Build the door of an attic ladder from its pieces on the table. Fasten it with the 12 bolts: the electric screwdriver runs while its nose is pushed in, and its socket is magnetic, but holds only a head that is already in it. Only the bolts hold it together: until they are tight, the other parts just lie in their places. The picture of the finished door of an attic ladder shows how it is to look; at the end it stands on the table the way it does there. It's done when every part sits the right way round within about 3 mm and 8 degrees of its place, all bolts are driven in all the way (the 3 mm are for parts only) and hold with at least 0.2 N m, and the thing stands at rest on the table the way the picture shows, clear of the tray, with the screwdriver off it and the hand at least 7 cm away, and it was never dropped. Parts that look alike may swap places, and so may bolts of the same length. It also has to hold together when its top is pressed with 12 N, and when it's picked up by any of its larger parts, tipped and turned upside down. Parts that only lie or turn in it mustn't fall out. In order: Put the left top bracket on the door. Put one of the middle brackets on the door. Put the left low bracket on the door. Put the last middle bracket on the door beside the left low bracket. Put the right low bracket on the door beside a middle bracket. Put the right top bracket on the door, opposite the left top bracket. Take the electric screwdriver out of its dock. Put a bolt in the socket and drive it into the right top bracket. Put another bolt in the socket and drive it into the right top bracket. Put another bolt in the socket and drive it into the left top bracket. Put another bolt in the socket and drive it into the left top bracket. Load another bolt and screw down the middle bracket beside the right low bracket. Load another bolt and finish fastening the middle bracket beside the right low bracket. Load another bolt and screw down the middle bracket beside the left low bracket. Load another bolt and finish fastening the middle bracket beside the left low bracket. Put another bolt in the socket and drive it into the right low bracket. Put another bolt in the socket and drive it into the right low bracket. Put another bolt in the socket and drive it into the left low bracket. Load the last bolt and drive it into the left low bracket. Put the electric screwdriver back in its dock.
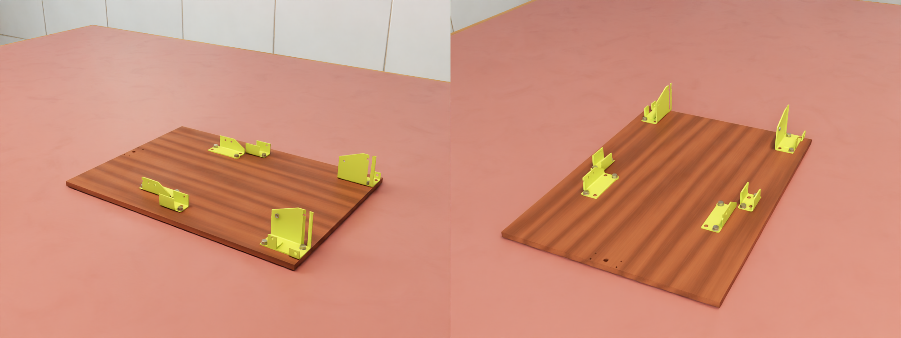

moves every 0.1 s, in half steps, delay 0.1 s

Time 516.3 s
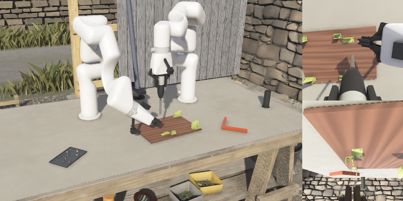C521 R514667617574559533459500591002e435554660 L517622629500600500409500458034e557553728

R501496519 L500498500500496500500
R500494532 L500498500500494500500
R499492538
R499492538
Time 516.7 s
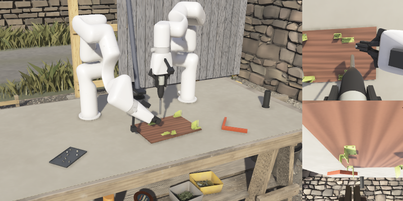C521 R514666623574559533459500591002e434552664 L517622629500600500410500455034e557553728

R497496530
R498496520
R499496511
hold
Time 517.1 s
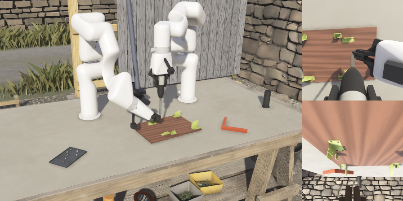C521 R514665627574559533459500591002e432551667 L517622629500600500410500456034e557553728

hold
R500500500
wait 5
R500498500
R500496500
R500494500
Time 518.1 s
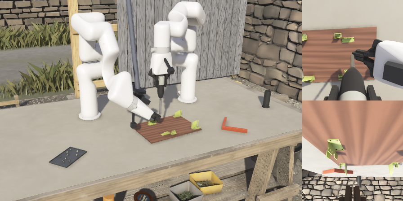C521 R514664628574559533459500591002e432551668 L517622629500600500410500456034e557553728

R500494500
R500494500
R498496499
R500496500
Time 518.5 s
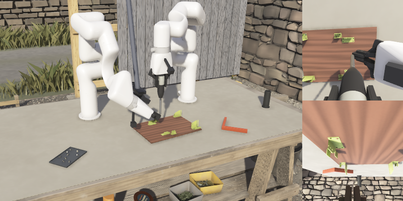C521 R513664628574559533459500591002e431551668 L517622629500600500410500456034e557553728

hold
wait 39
R500500500500500500514
R500500500500500500510
hold
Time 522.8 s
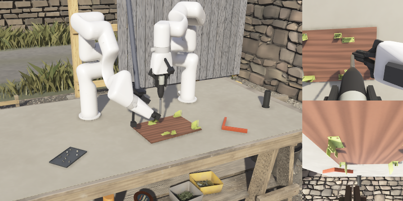C521 R514664628574559533459500591003e431551668 L517622629500600500410500456034e557553728

hold
L501496498497498501500
hold
R498500499 L500496500
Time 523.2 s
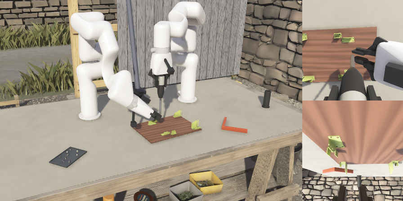C521 R514663628574559533459500591016e431551669 L517622629499600500411499455034e557553729

R495498497
R489498494
R485498494
R485498494
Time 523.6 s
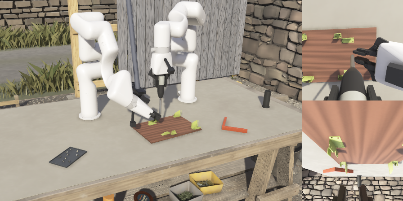C521 R512663627574559533459500591016e430551669 L517622629499600500411499455034e557553729

R489496494 L501498503
L504500509
R499500502500498500500 L513502521500502500500
R502502505496494503500 L523504538
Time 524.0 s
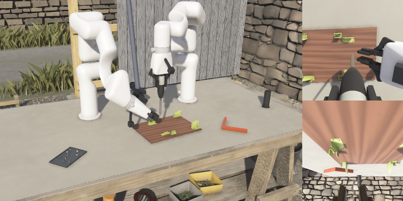C521 R510663626574559533459500591016e430550669 L518622631499600500411499455034e558552731

R508504511490488506500 L535506556
R517506519483480511500 L542508573
R521510528473468515500 L545508584500502500500
R527512533469458519500 L544510590
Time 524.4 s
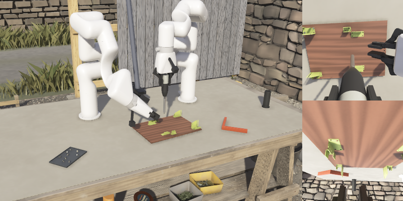C521 R512664629567566536449505586016e431550670 L525624643499600499410499456034e564548745

R530514537468452521500 L541510591e542496585
R531514540469450524500 L537510591503502499500
R529514539471448523500 L532508591
R532512541474446522500 L529510592500504500500
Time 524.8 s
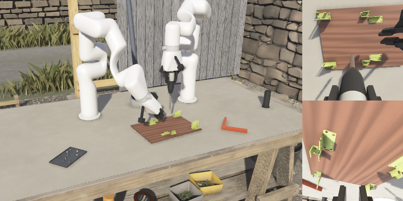C521 R518667636542582538422512561016e435551671 L534626662499600500410499457034e573548763

R529514539479446522500 L523514579
R527516538482448520500 L517522564
R522524530488454518500 L512526545503500499500
R517532523491464516500 L507526529
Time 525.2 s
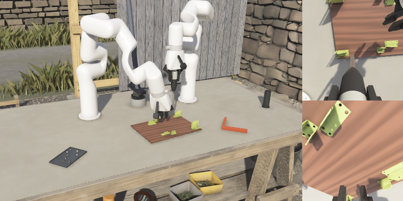C521 R524670645515592536403506525016e443554669 L538630678499600499409499458034e579552777

R511538513494478511500 L503520511
R506538510497486505500 L501514503
R503534504
R502522501
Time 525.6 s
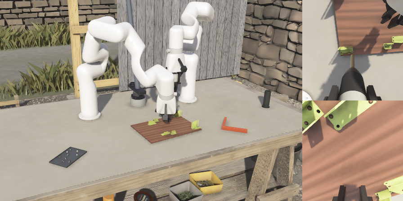C521 R526677647503594534400500510016e449558666 L539635680500600500409500458034e579552777

hold
hold
hold
hold
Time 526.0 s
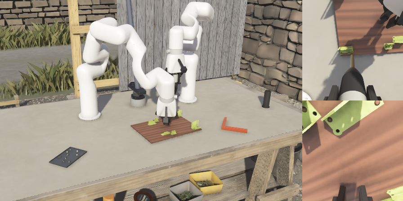C521 R527679647503594534400500510016e450558665 L539635680500600500409500458034e579552777

hold
hold
hold
hold
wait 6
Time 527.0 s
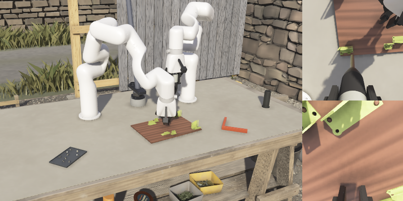C521 R527679647503594534400500510016e450558665 L539635680500600500409500458034e579552777

hold
hold
hold
hold
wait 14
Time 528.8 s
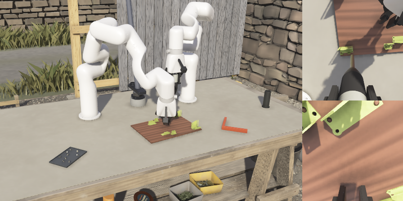C521 R527679647503594534400500510016e450558665 L539635680500600500409500458034e579552777

hold
hold
hold
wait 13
R500502500
